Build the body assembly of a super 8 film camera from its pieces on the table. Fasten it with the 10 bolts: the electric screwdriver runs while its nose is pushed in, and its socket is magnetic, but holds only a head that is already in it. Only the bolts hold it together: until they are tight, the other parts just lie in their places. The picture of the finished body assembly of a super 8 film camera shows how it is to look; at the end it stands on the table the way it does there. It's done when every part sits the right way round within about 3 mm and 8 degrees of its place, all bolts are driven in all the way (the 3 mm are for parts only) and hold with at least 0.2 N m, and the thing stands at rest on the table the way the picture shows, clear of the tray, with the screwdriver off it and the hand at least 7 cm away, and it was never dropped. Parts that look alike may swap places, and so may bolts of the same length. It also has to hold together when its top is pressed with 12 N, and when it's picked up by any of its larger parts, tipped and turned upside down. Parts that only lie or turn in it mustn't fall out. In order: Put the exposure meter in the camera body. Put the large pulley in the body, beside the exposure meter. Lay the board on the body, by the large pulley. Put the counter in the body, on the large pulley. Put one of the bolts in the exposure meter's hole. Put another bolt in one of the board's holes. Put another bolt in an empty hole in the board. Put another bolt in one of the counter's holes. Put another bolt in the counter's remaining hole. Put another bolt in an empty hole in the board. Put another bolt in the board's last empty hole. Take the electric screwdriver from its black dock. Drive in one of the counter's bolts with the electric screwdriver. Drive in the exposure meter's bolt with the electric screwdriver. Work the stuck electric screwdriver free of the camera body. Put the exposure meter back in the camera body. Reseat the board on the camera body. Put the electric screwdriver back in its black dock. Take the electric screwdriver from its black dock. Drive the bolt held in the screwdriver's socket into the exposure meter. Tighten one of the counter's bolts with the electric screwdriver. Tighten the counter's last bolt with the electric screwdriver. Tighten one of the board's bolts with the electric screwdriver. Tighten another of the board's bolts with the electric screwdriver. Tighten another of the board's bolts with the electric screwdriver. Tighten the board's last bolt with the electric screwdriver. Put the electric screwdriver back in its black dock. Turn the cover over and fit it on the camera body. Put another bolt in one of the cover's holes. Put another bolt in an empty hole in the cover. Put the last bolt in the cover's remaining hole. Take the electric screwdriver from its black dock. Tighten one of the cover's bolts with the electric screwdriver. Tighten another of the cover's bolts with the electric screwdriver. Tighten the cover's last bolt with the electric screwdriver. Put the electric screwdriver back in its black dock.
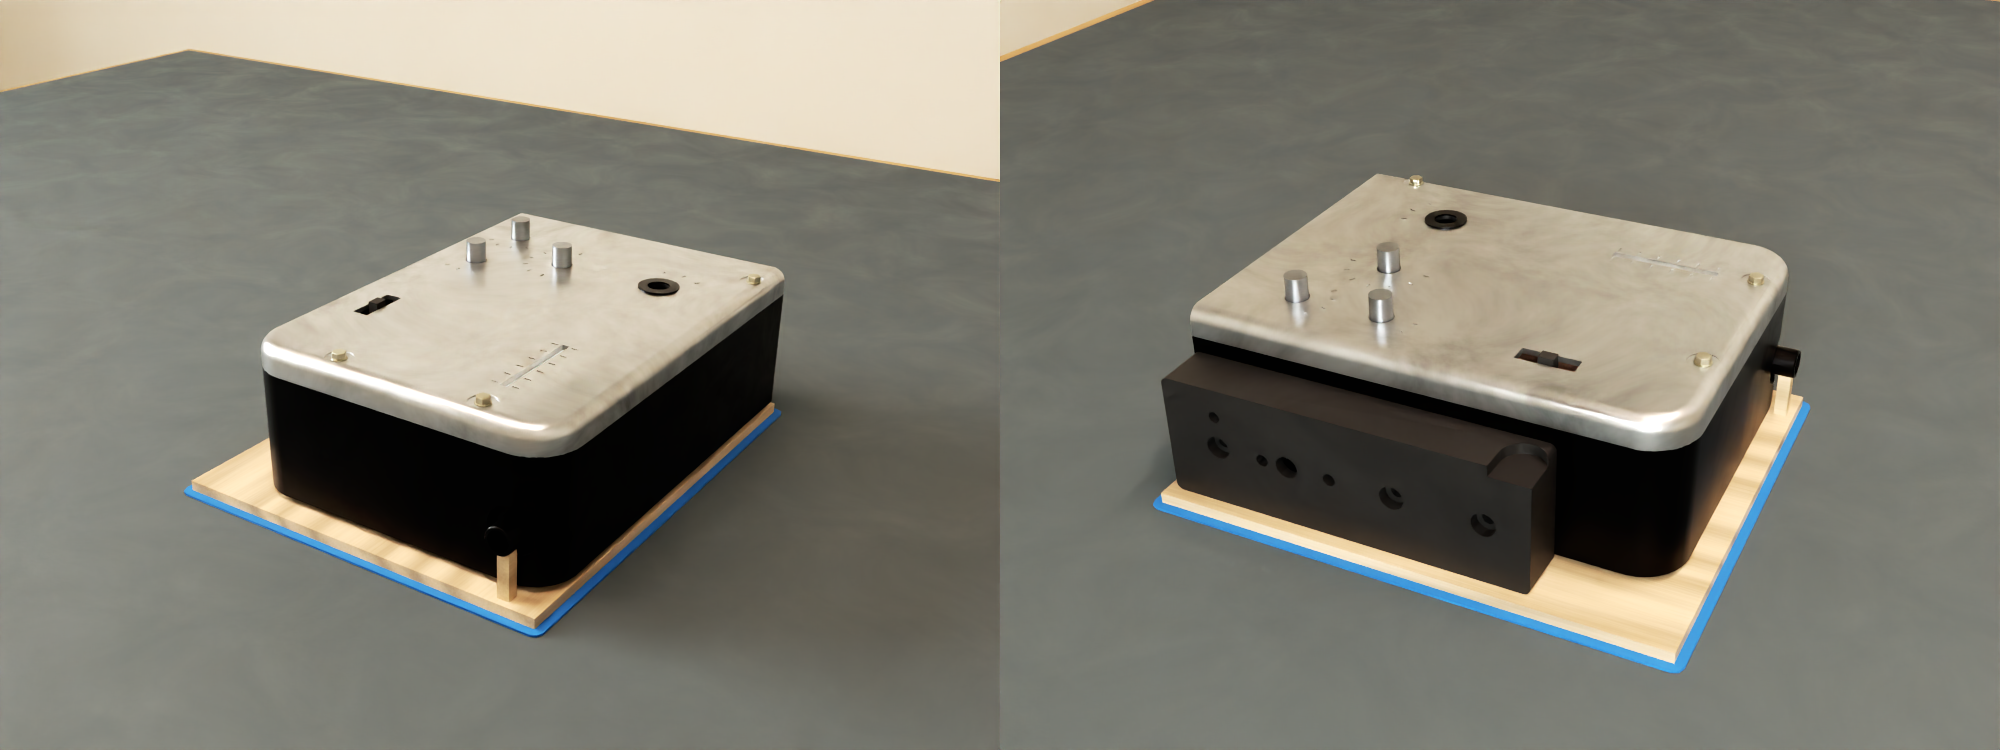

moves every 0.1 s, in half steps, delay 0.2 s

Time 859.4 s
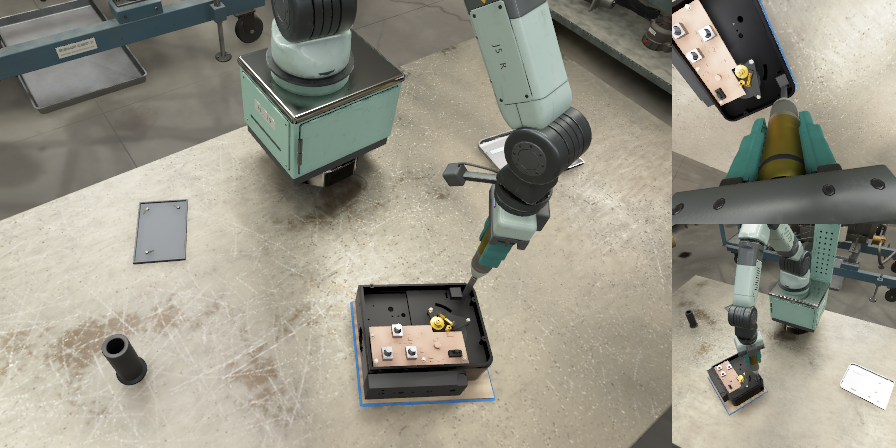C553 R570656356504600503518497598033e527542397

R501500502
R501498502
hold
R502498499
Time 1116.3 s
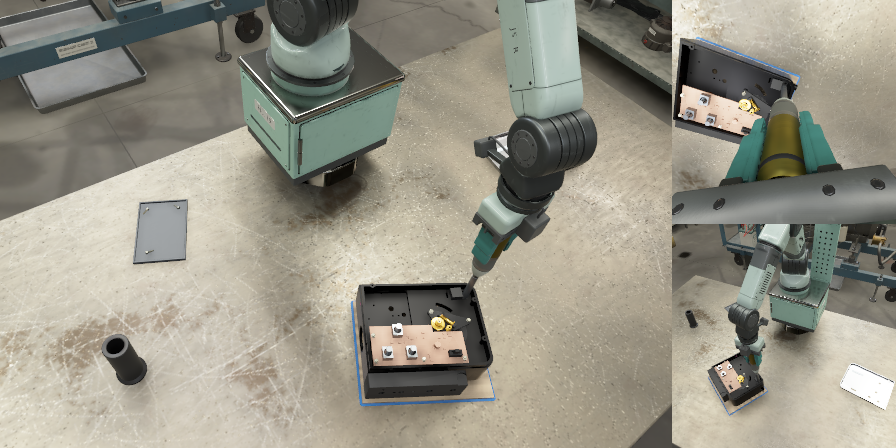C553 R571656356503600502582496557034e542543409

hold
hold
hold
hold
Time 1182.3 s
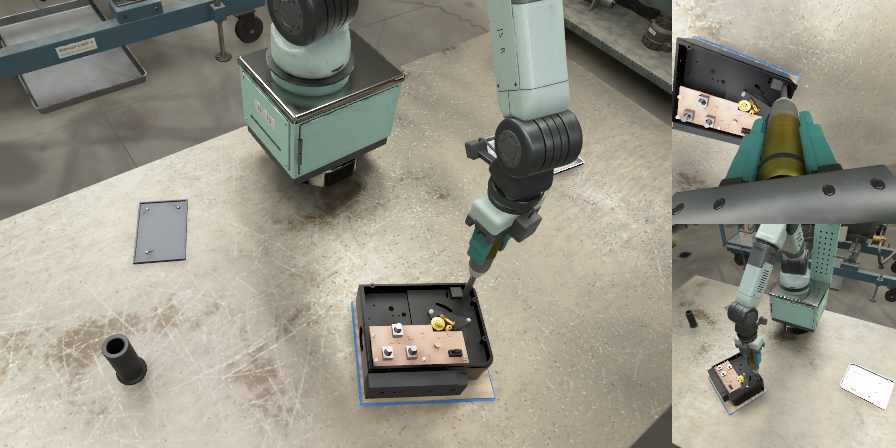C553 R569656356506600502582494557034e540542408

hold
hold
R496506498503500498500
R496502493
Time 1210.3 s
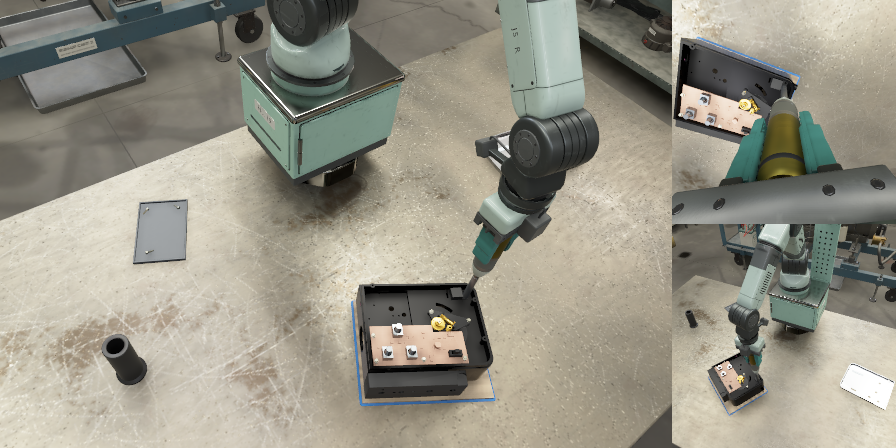C553 R571655356502600502582497557034e542543409

hold
R500496500
hold
hold
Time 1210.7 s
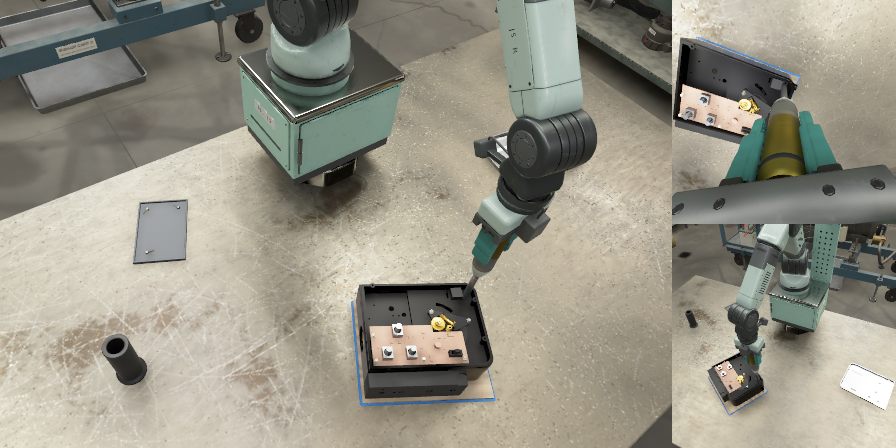C553 R571655356503600503582496557034e542543409

hold
hold
hold
hold
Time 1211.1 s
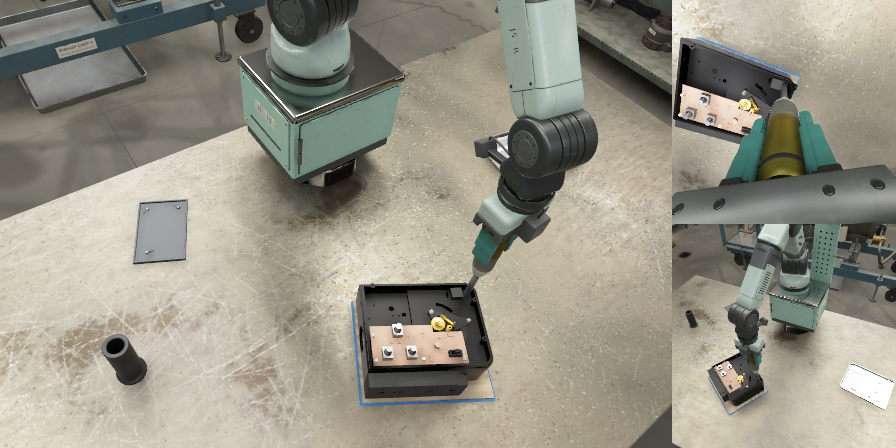C553 R571655356503600503582496557034e542543409

hold
hold
hold
hold
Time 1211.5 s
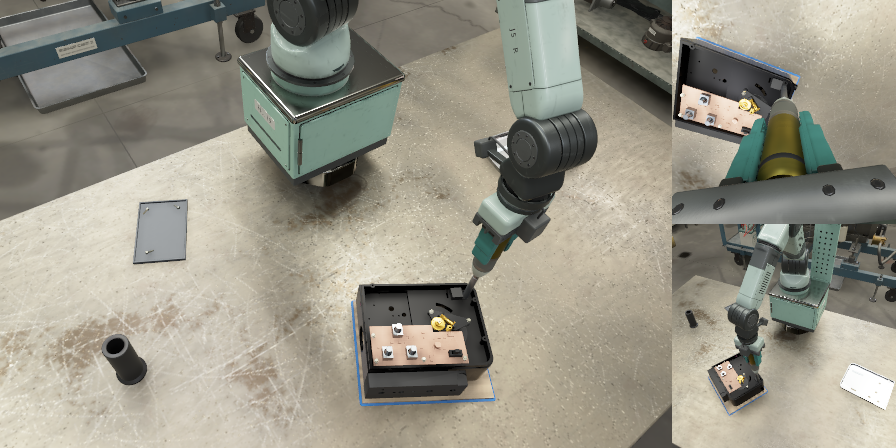C553 R571655356503600503582496557034e542543409

hold
hold
hold
hold
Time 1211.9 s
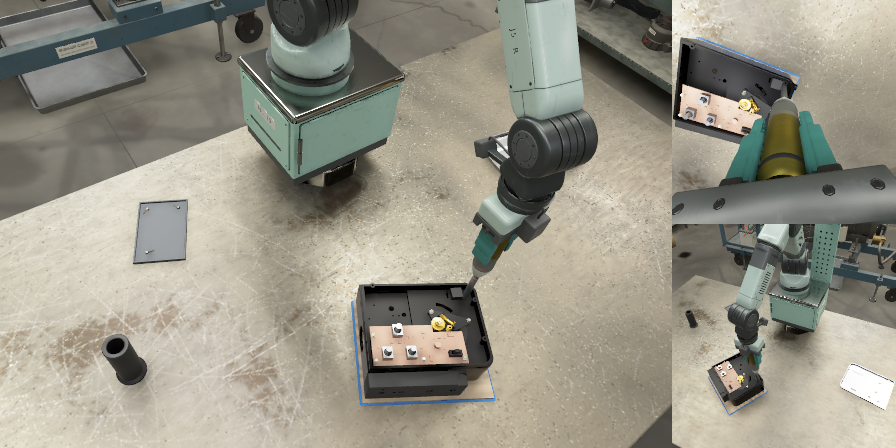C553 R571655355503600503582496557034e542543409

hold
hold
hold
hold
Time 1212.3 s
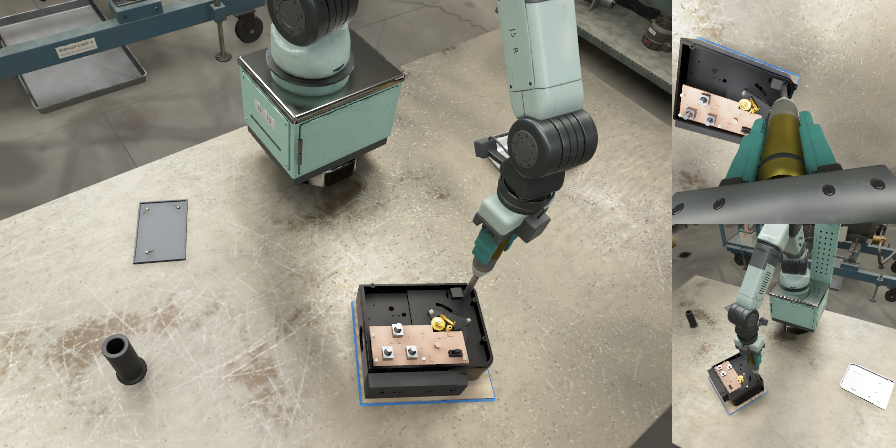C553 R571655356503600503582496557034e542543409

hold
hold
R500496500500496500500
R500496500499462498500
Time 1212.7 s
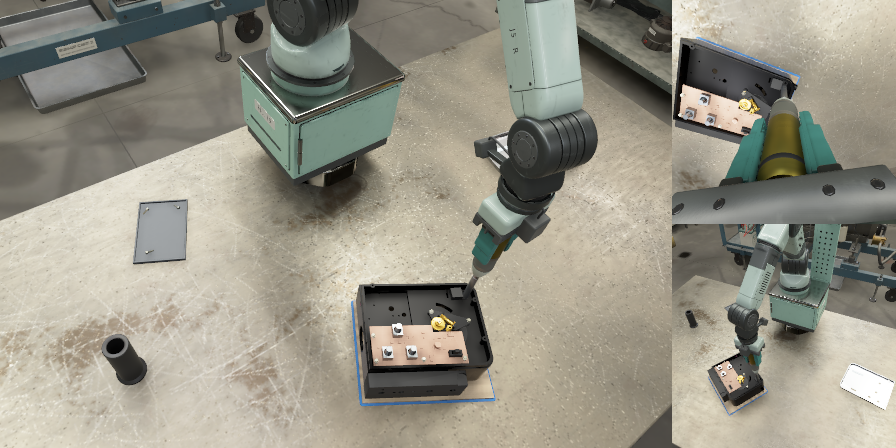C553 R571655356503600503582496557034e542543409

R500496500499418498500
R499498498498394497500
R499498498498390497500
R499498498498390497500
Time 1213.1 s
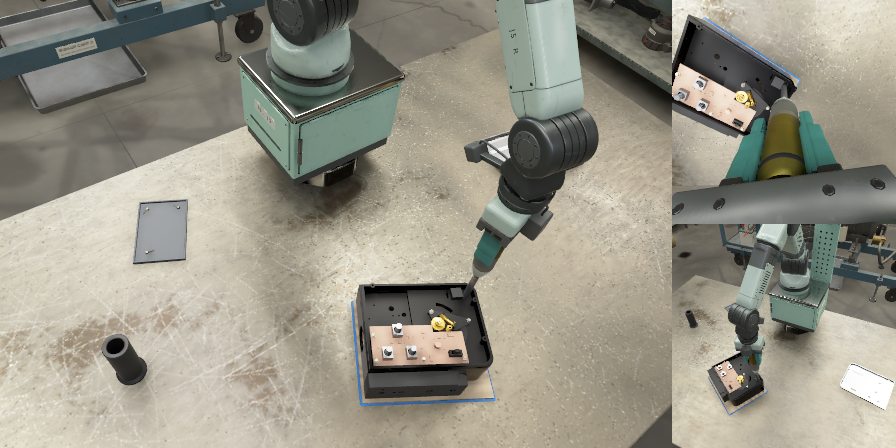C553 R571655356503600503561496579034e540542407

R499496498498392497500
R500496500496426498500
R500496500497468499500
hold
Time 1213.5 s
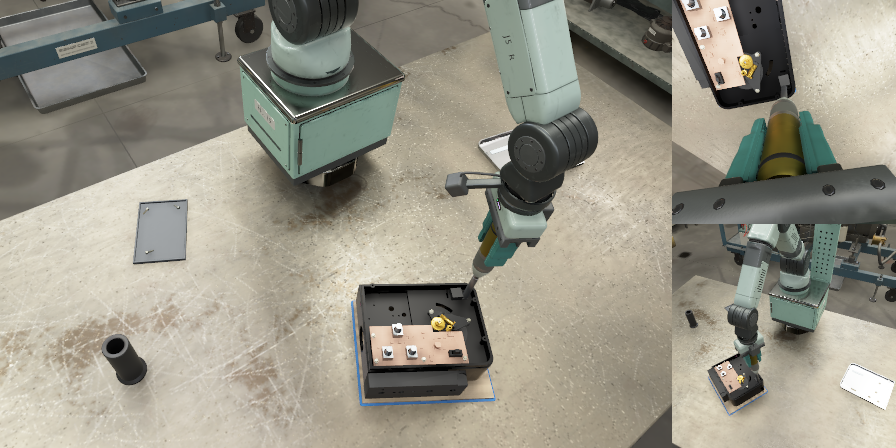C553 R571655356503600503485498599034e534542402

hold
hold
hold
hold
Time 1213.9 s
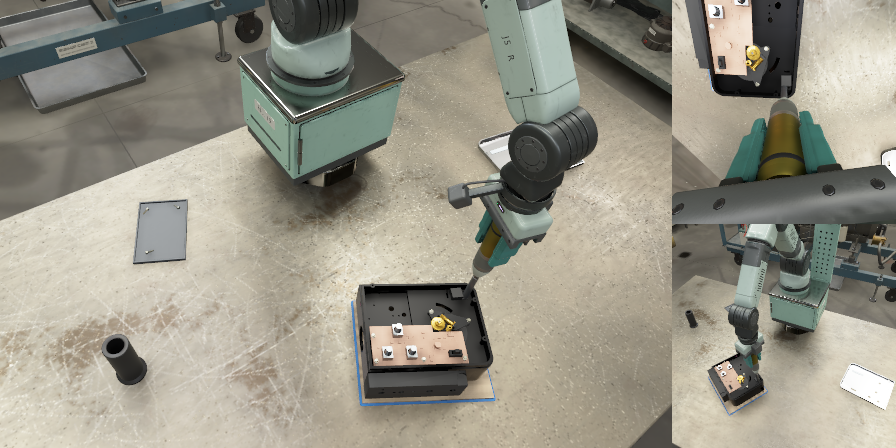C553 R571655356503600503471498596034e533542402

hold
hold
hold
hold
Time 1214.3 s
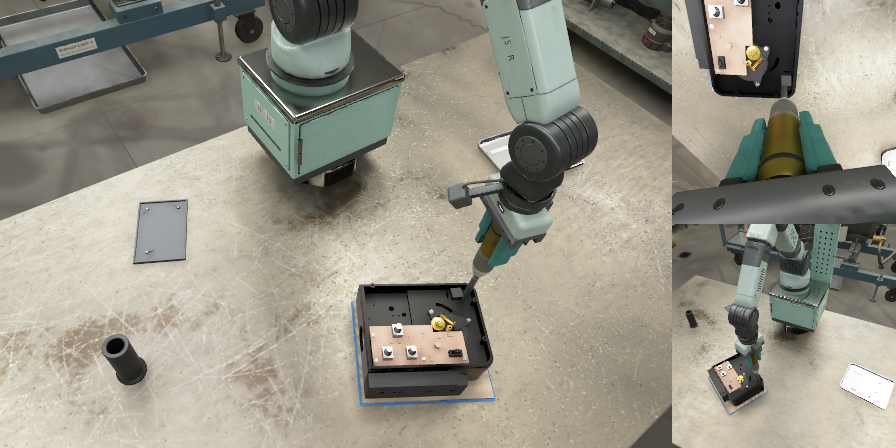C553 R571655356503600503471498596034e533542402

hold
hold
R499496498500500500500
hold
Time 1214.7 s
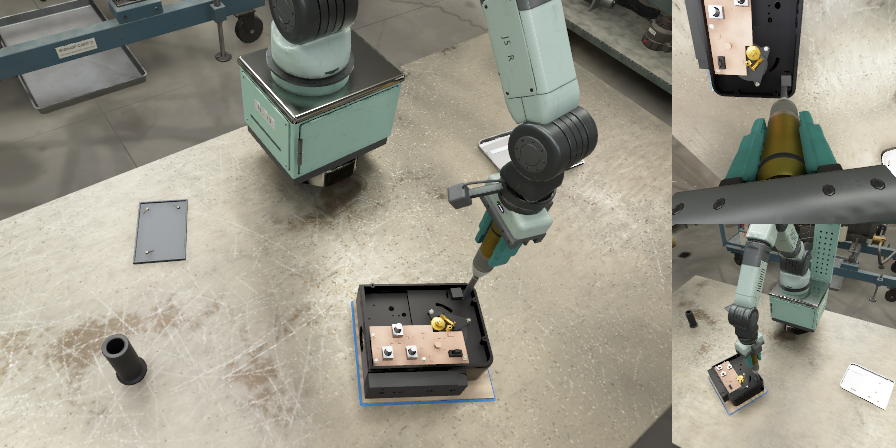C553 R571655356503600503471498596034e533542402

hold
hold
hold
hold
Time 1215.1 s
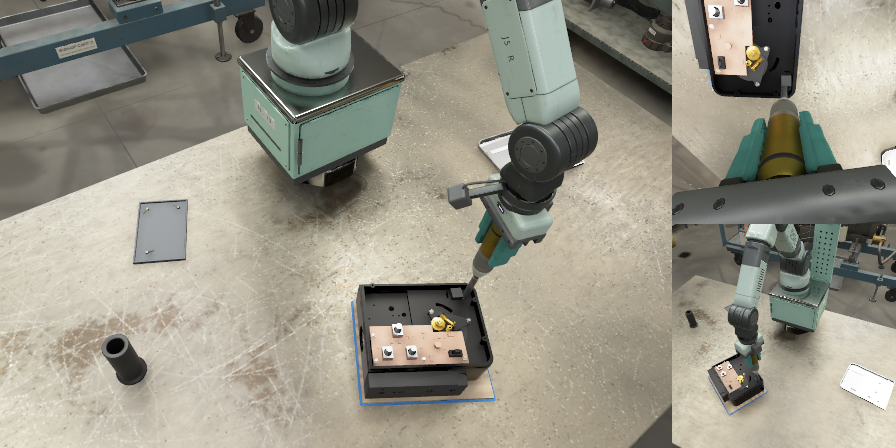C553 R571655356503600503471498596034e533542402

hold
hold
hold
hold
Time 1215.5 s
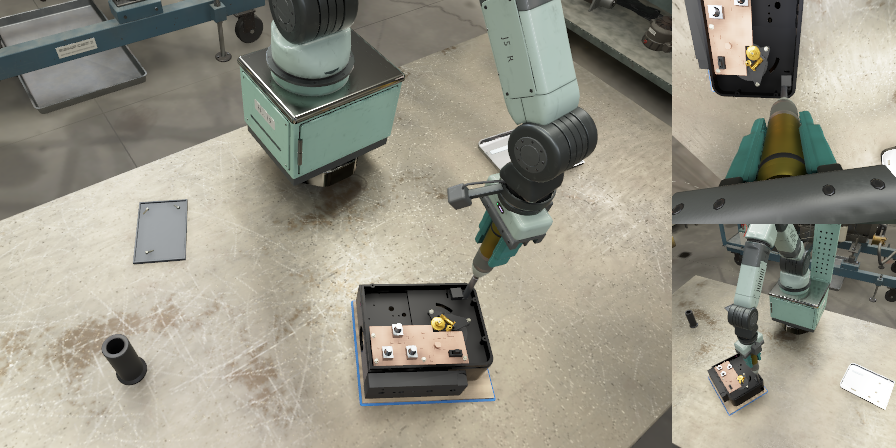C553 R571655356503600503471498596034e533542402

hold
hold
hold
hold
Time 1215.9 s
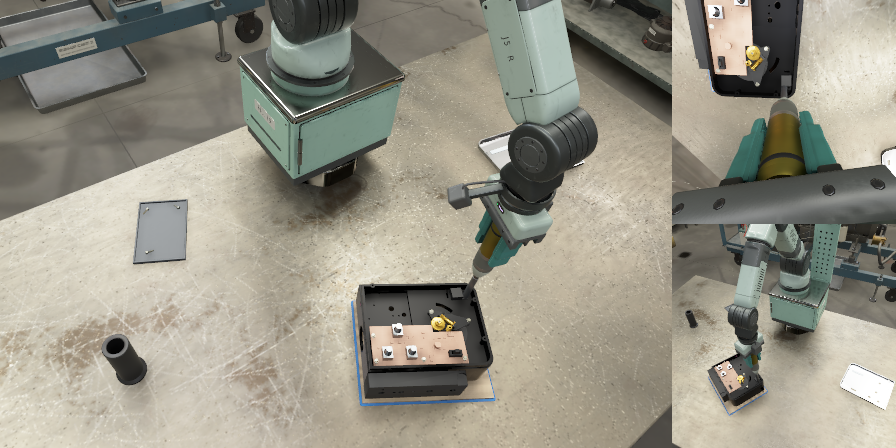C553 R571655356503600503471498596034e532542402

hold
hold
hold
hold
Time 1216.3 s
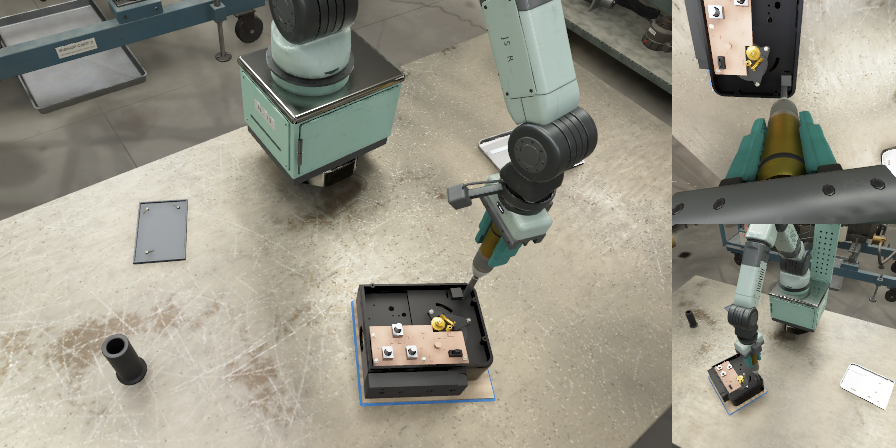C553 R571655356503600503471498596034e532542402

hold
hold
hold
hold
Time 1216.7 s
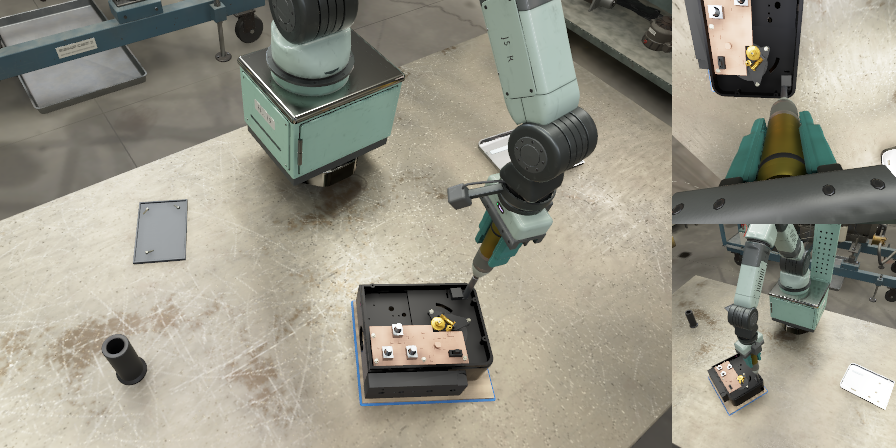C553 R571655356503600503471498596034e532542402

hold
hold
hold
hold
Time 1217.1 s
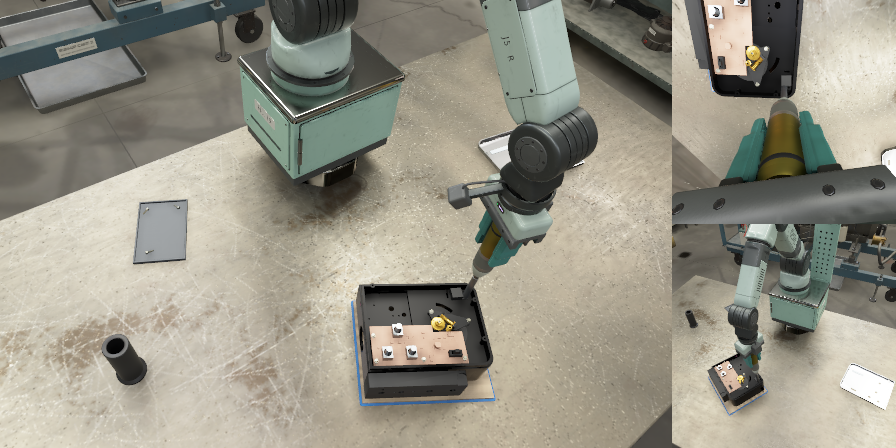C553 R571655356503600503471498596034e533542402

hold
hold
hold
hold
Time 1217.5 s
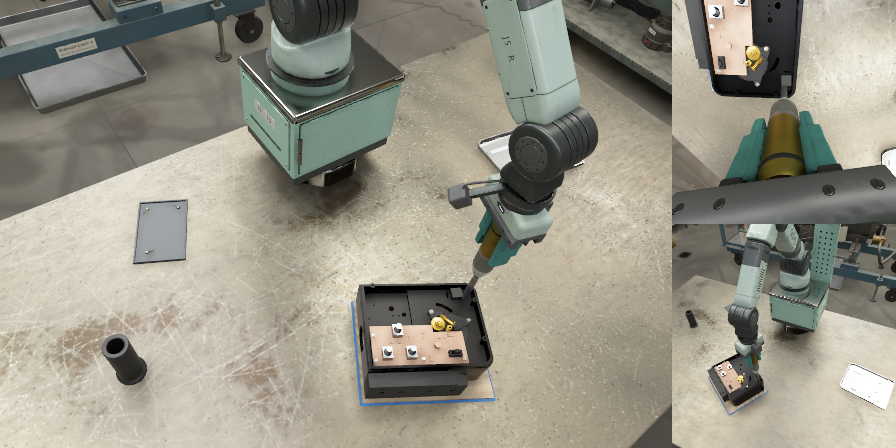C553 R571655356503600503471498596034e533542402

hold
hold
hold
hold
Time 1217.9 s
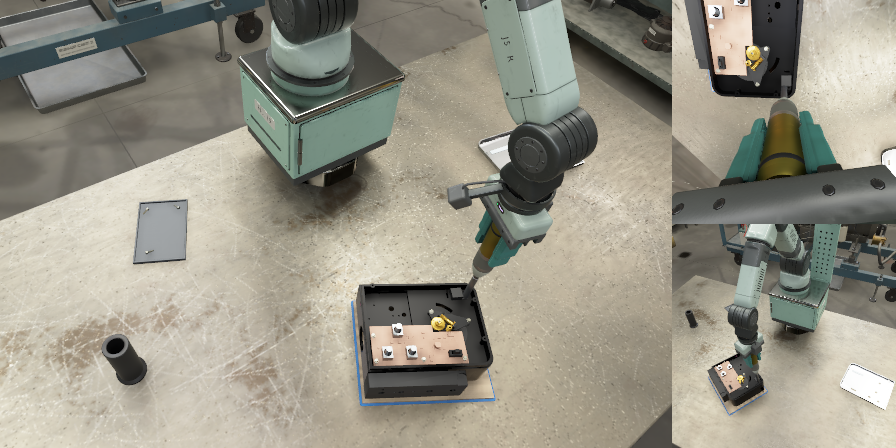C553 R571655356503600503471498596034e533542402

hold
hold
hold
hold
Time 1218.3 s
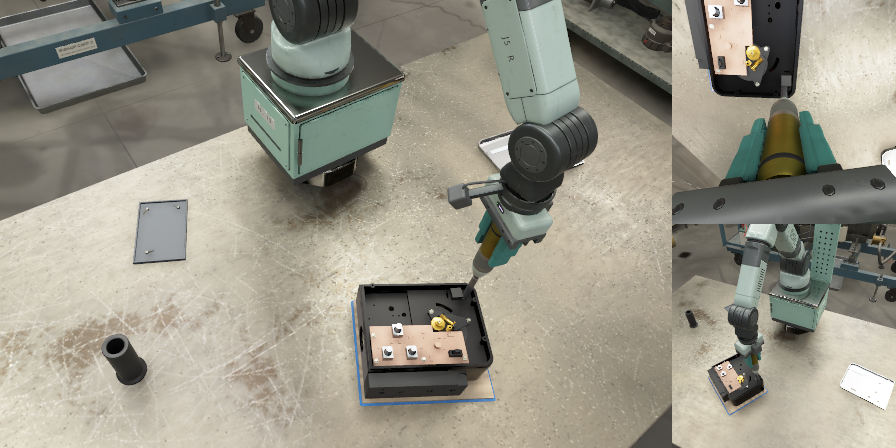C553 R571655356503600503471498596034e533542402

hold
hold
hold
hold
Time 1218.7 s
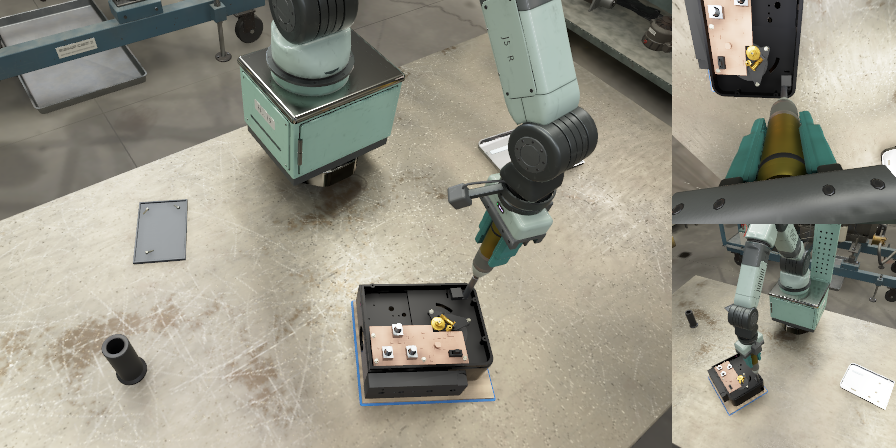C553 R571655356503600503471498596034e533542402

hold
hold
hold
hold
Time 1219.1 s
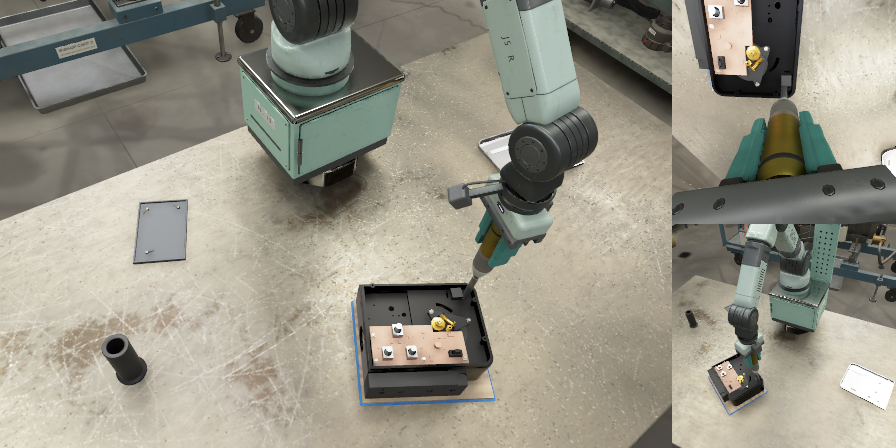C553 R571655356503600503471498596034e533542402

hold
hold
hold
hold
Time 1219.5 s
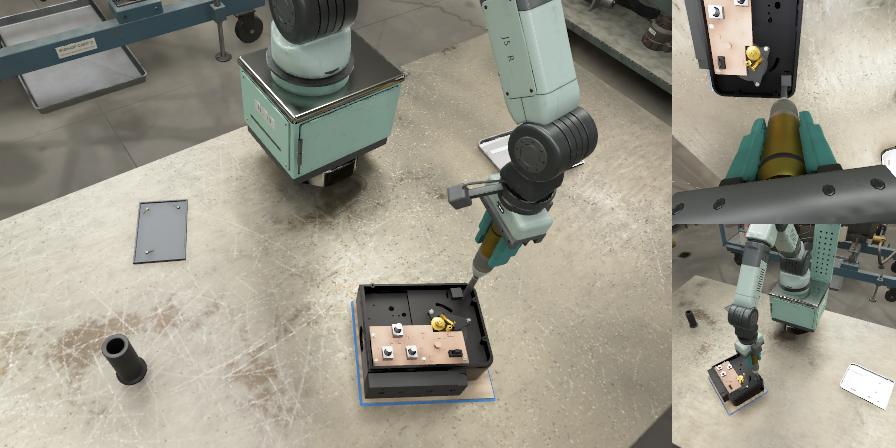C553 R571655356503600503471498596034e532542402

hold
hold
hold
hold
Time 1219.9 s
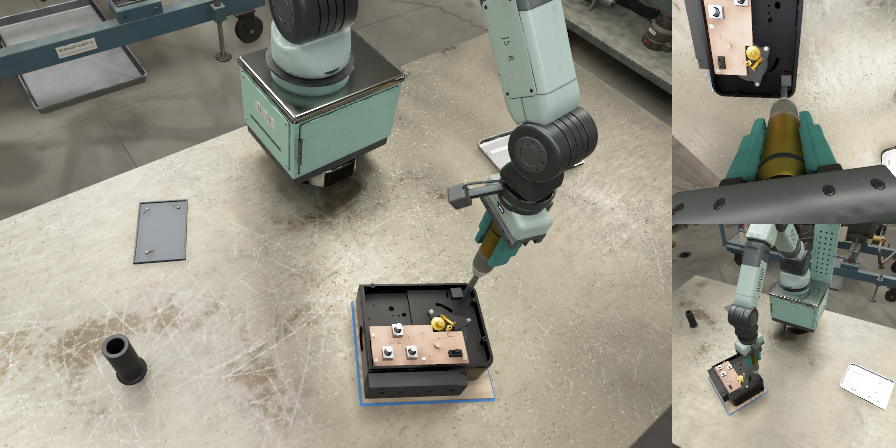C553 R571655356503600503471498596034e533542402

hold
hold
hold
hold
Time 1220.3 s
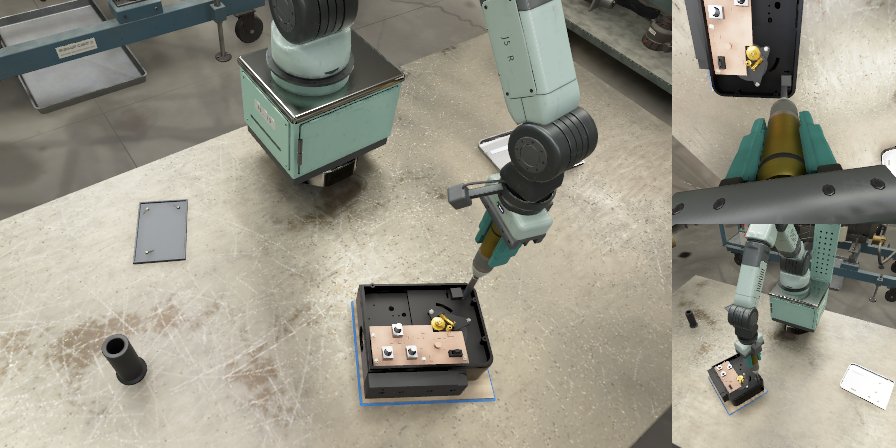C553 R571655356503600503471498596034e533542402

hold
hold
hold
hold
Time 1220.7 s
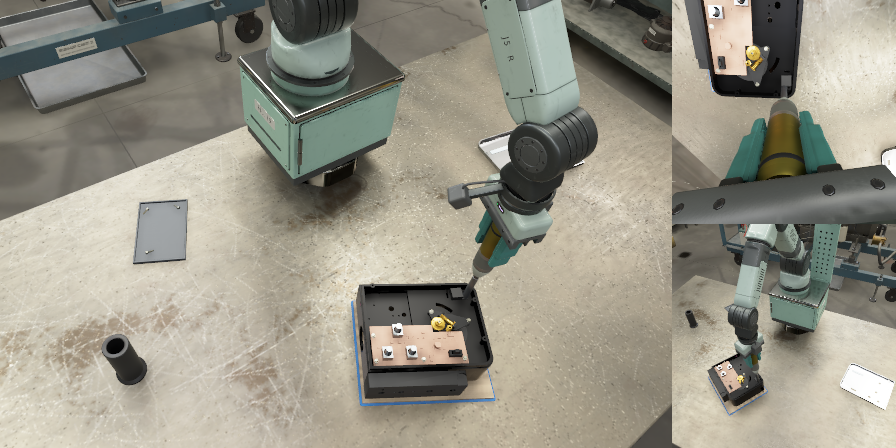C553 R571655356503600503471498596034e532542402

hold
hold
hold
hold
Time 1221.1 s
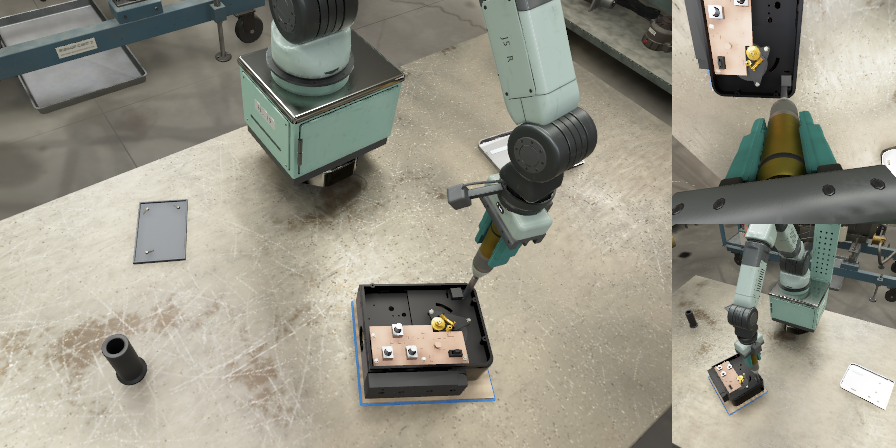C553 R571655356503600503471498596034e532542402

hold
hold
hold
hold
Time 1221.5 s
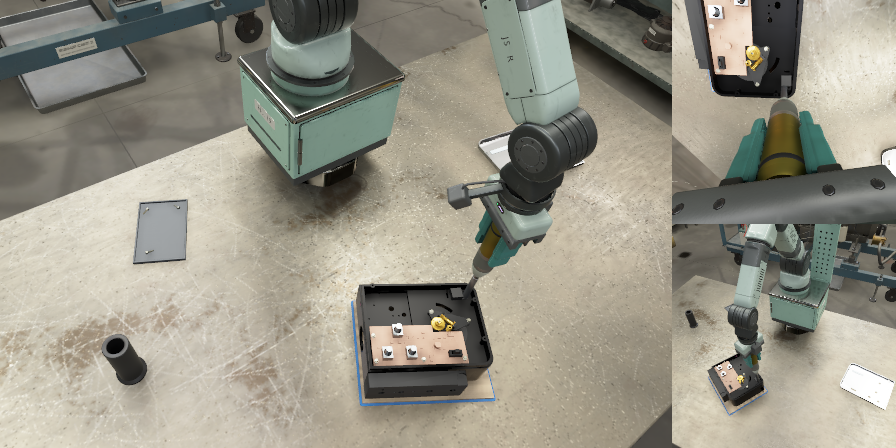C553 R571655356503600503471498596034e533542402

hold
hold
hold
hold
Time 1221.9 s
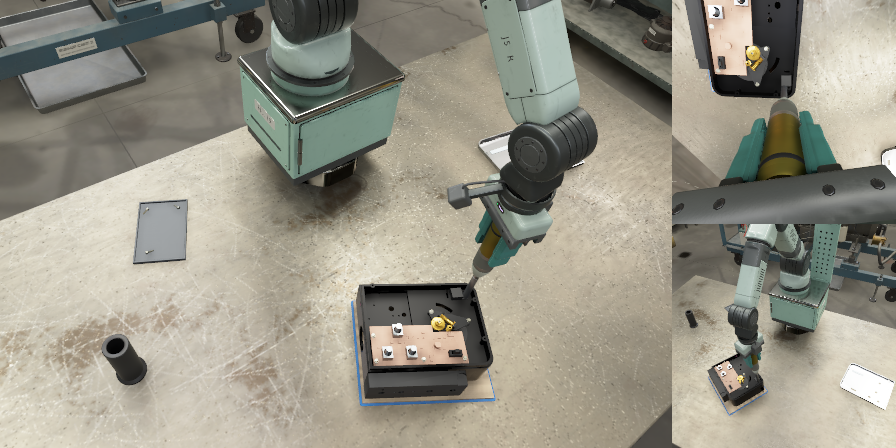C553 R571655356503600503471498596034e533542402

hold
hold
hold
hold
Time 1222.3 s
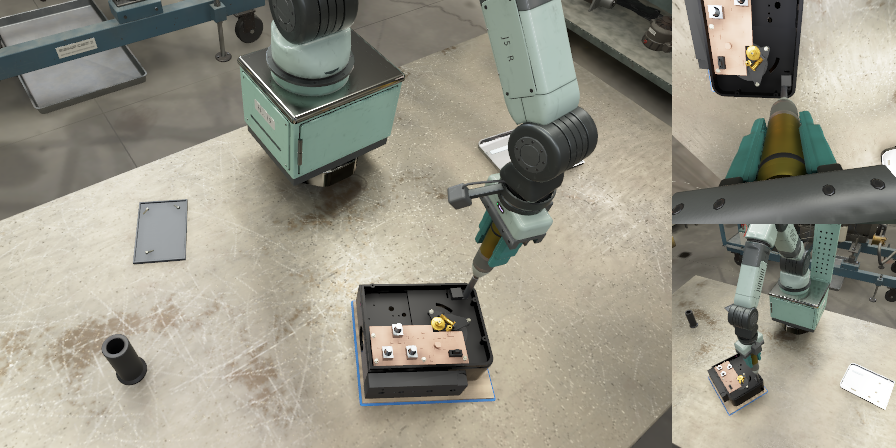C553 R571655356503600503471498596034e532542402

hold
hold
hold
hold
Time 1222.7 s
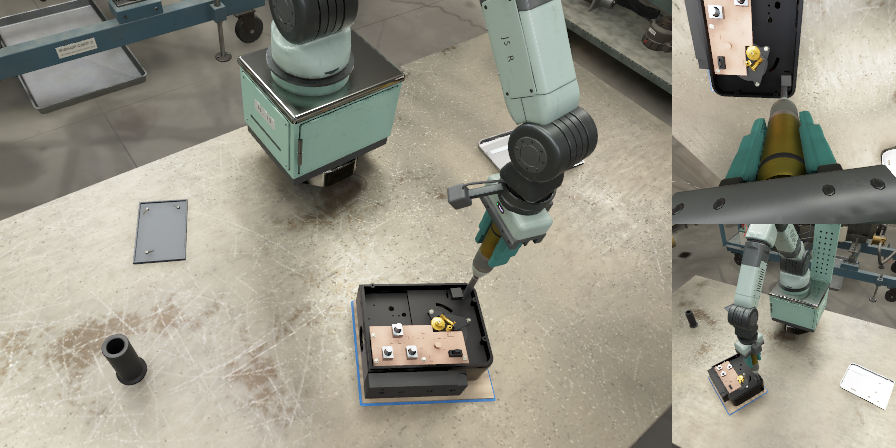C553 R571655356503600503471498596034e533542402

hold
hold
hold
hold
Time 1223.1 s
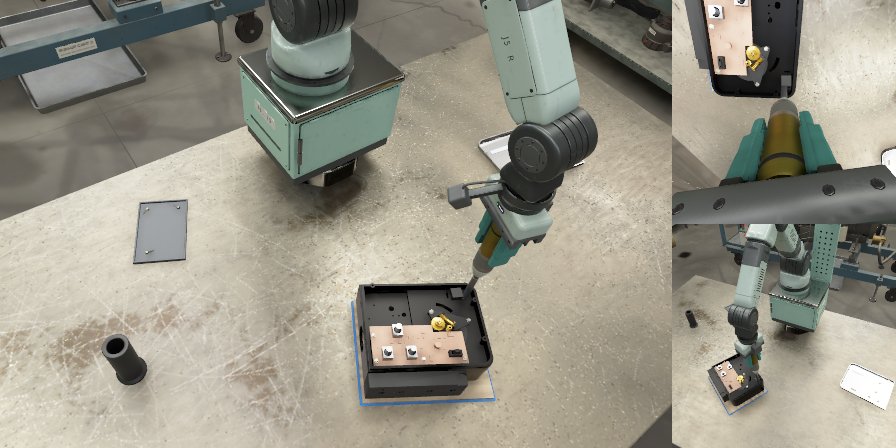C553 R571655356503600503471498596034e533542402

hold
hold
hold
hold
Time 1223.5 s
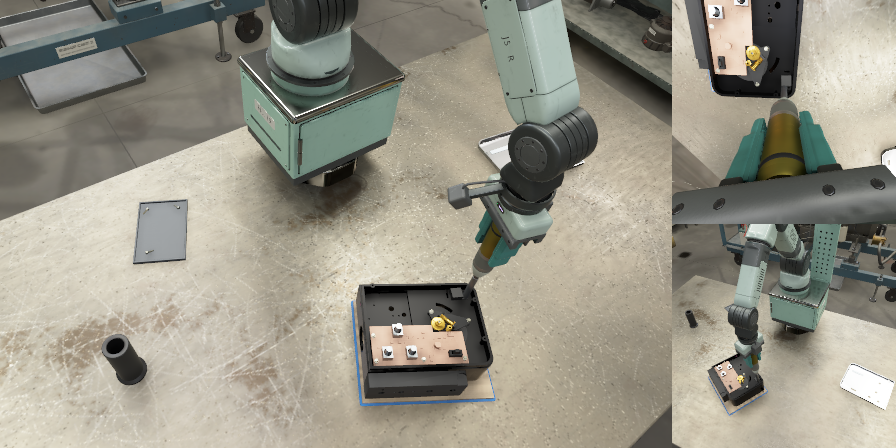C553 R571655356503600503471498596034e533542402

hold
hold
hold
hold
